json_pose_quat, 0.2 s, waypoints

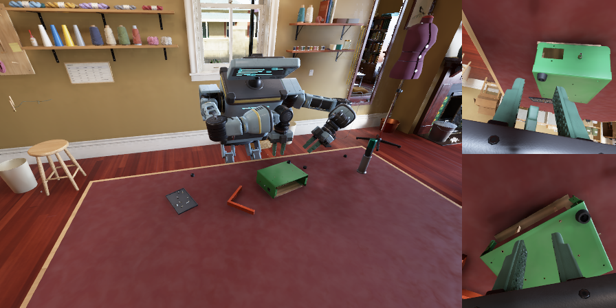R 420 47 151, 0 0 -100, 4 100 0, 32. L 413 218 152, -3 -70 -72, 100 -3 -1, 36. Base. Camera 1260 -399 688, -84 20 -51, 23 97 0
{"right": {"position": [0.420, 0.047, 0.151], "rotation": [0.001, 0.018, 1.000, 0.002], "gripper": 0.032}, "left": {"position": [0.413, 0.218, 0.152], "rotation": [0.259, 0.664, 0.646, -0.273], "gripper": 0.036}, "base": [0.000, 0.000, 0.000]}

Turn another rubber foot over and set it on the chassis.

{"right": {"position": [0.420, 0.046, 0.151], "rotation": [0.000, 0.018, 1.000, 0.000]}, "left": {"position": [0.401, 0.232, 0.107], "rotation": [0.159, 0.697, 0.679, -0.168]}}
